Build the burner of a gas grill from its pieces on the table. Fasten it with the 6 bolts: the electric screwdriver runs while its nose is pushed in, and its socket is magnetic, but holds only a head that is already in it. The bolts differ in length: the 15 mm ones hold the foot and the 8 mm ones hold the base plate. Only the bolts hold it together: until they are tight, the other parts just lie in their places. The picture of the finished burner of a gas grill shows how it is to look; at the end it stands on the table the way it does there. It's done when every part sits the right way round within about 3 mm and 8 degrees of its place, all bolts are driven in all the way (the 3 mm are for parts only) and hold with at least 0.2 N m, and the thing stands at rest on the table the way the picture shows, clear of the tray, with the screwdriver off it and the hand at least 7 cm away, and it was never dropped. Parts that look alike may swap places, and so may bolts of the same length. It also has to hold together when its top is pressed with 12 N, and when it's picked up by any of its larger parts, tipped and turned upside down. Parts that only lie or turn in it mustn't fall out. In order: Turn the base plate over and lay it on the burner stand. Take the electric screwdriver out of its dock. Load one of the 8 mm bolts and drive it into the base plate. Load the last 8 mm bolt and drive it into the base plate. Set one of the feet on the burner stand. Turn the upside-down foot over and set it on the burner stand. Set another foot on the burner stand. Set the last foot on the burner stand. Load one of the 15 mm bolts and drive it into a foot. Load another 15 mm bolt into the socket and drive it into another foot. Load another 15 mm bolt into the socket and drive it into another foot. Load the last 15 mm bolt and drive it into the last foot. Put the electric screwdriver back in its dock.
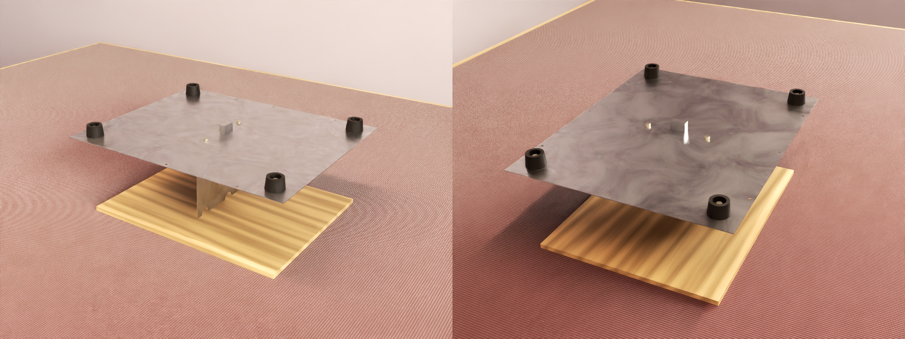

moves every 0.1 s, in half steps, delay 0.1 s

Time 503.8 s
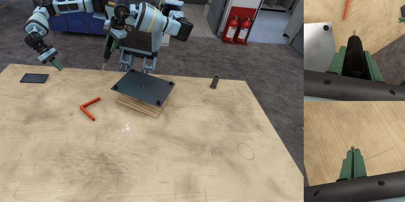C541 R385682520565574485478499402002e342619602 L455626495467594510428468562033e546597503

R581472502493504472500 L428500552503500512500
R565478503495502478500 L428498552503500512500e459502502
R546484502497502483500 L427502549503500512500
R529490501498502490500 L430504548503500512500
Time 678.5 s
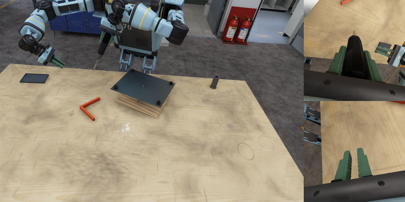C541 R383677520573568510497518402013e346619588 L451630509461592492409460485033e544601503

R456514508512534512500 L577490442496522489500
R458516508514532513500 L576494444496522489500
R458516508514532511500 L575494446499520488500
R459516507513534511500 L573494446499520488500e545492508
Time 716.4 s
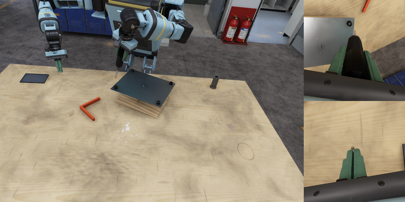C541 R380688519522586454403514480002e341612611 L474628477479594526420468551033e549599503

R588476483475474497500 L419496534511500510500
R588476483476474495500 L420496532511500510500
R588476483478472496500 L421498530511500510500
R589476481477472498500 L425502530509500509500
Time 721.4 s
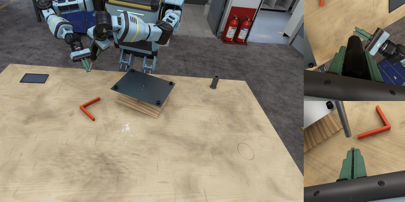C541 R425676510552562440424500435002e344619595 L441632491468586539425452546033e525604505

L492512507
L495510506
R499498502 L497506505
L498504504
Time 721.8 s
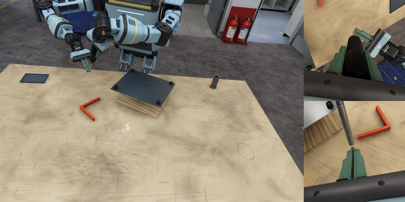C541 R425676510552562440424500435002e344619595 L439636493468586539425452546033e524606505

R500498500 L499502502
L499502502
hold
L499500502504490497500
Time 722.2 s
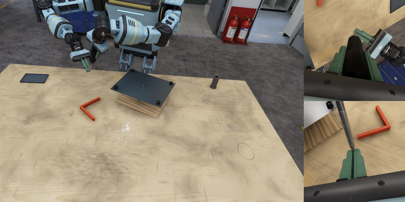C541 R424676510551562441424500435002e344618595 L439637493468586539425452546033e524607505

L498502504509478491500e505494498
Re500494496 L498502504512470488500
L499500502513470486500
L499498502511470486500
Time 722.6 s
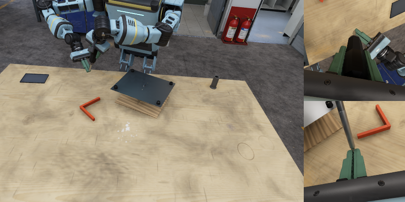C541 R424676510551562441424500435002e344618595 L439637493467586539416455529033e525605505

L499502502511468486500
L499502502511468486500
L499502502512468488500
L499502502512470488500
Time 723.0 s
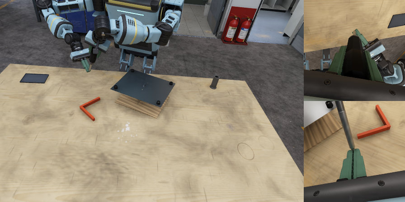C541 R424676510551562441424500435001e344618595 L439637493468586539408462508033e525605505

L500500500511470486500
L499500502511470486500
L499500502511468486500
L501500503511468486500
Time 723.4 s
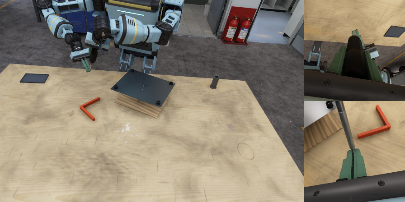C541 R424676510551562441424500435002e344618594 L439637493467586539406472483033e525605505

L500500500511470487500
L500502500511470487500e503492499
L499502502511470486500
L499500502507478490500
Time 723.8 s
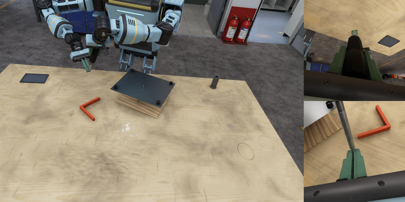C541 R424676510551562441424500435002e344618594 L439637493467586539411485457033e525603505

hold
hold
L500502500500500500500
hold
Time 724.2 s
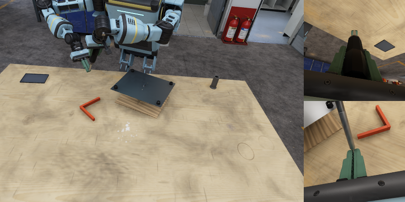C541 R424676510551562441424500435002e344618594 L439637494467586539414489451033e526603505

hold
hold
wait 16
L499500502496506503500
L499500502494518508500
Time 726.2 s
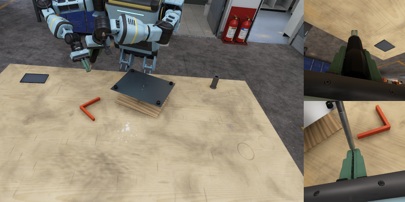C541 R424676510551562441424500435002e344618594 L439637494467586539414489451033e526603505

L499500502489528513500
L499502502489530514500
L499502502489530514500
L500502500489532514500
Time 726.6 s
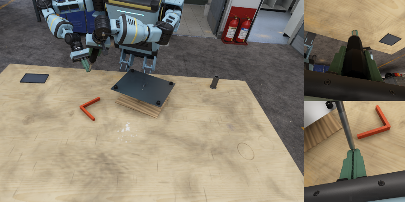C541 R424676510551562441424500435001e344618594 L439637494467586539407478470033e525604505

L499500502489532514500
L499500502487532514500
L499500502487532514500
L499502502489532514500e500498500
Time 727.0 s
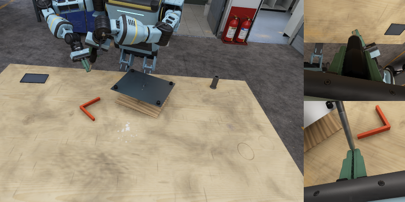C541 R424676510551562441424500435002e344618594 L439637493467586539406466495033e525605505

L499502502489530513500
L500500500489530513500
L500500500489532514500
L499500502489532514500
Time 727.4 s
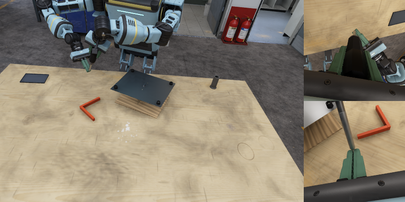C541 R424676510551562441424500435001e344618594 L439637493467586539412458519033e525605505

L499500502487530514500
L499500502487530514500
L499502502490526511500
hold
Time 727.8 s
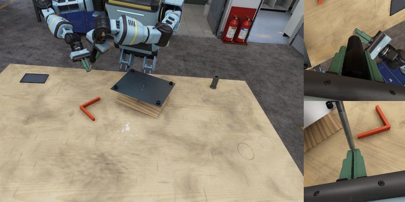C541 R424676510551562441424500435002e344618594 L439637493467586539423452542033e525607505

hold
L500500500500500500500
hold
hold
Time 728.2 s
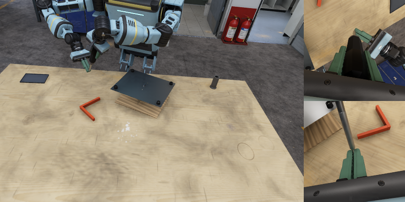C541 R424676510551562441424500435002e344618594 L439637493468586539425451545033e524607505

hold
L499500502
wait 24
L499500502504490495500
L499500502509476491500
L499500502511470487500
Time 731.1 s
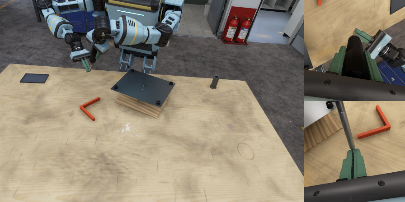C541 R424676510551562441424500435002e344618594 L439637493468586539422452540033e524607505

L499500502511468486500
L499500502511468486500
L499502502511470486500e503492499
L500502500511470487500
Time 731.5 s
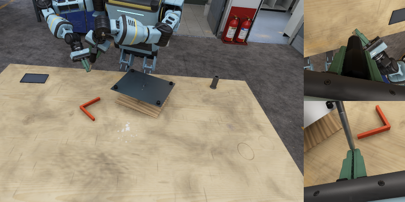C541 R424676510551562441424500435002e344618594 L439637493467586539410459516033e525606505

L500500500511470487500
L500498500511468486500
L499500502511468486500
L500498500511468486500
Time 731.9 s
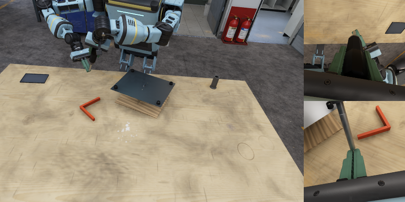C541 R425676510552562441424500435001e344618594 L439637493467586539406468492033e525605505

L500498500511470487500
L500498500511470487500
L500498500511470487500
L500498500511468486500
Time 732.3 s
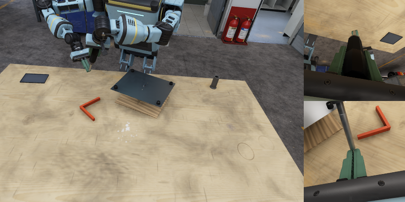C541 R424676510552562441424500435002e344618595 L439637494467586539408479468033e525605505

L500498500511470486500e502490501
L500498500509480491500
L502498501504492497500
hold
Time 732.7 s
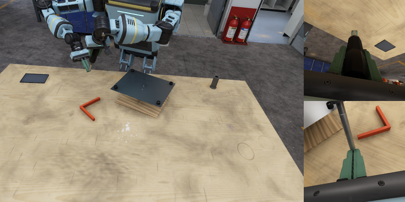C541 R424676510552562441424500435001e344618595 L439637494467586539414489450033e525603505

hold
hold
hold
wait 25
R500502500500500500514
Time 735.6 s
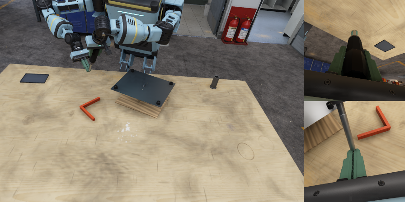C541 R424676510552562440424500435001e344618595 L439637494467586539414489450033e526604505

R500502500500500500509
hold
hold
R499498502 L501496498
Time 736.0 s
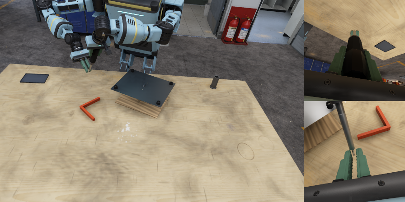C541 R424676510552562440424500435010e344618595 L439637494467586539414489450033e526603505

R497496505 L502492496
R494490508502500501500 L508484493500502500500
R489484513503500504500 L516478486498504499500
R488478512506500505510 L526474475494508499500
